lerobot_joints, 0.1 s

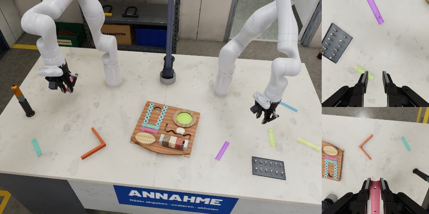R joints -7 15 5 85 -2 83 16, 457 -398 332, -4 2 -100, 8 -100 -2, 21. L joints -59 24 -44 116 23 48 59, 377 483 153, 0 0 -100, -84 -54 0, 33. Camera 1191 88 1103, -65 -7 -75, -11 99 0
{"right_j1.pos": -6.6, "right_j2.pos": 14.6, "right_j3.pos": 4.9, "right_j4.pos": 85.0, "right_j5.pos": -1.8, "right_j6.pos": 83.0, "right_j7.pos": 16.4, "right_grip.pos": 25, "left_j1.pos": -58.7, "left_j2.pos": 24.5, "left_j3.pos": -43.5, "left_j4.pos": 116.2, "left_j5.pos": 22.8, "left_j6.pos": 47.8, "left_j7.pos": 59.4, "left_grip.pos": 38}

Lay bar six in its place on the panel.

{"right_j1.pos": -2.0, "right_j2.pos": 13.9, "right_j3.pos": 1.4, "right_j4.pos": 88.2, "right_j5.pos": -1.0, "right_j6.pos": 80.0, "right_j7.pos": 16.4, "right_grip.pos": 20, "left_j1.pos": -58.6, "left_j2.pos": 25.3, "left_j3.pos": -39.7, "left_j4.pos": 117.3, "left_j5.pos": 22.8, "left_j6.pos": 45.0, "left_j7.pos": 53.7, "left_grip.pos": 38}
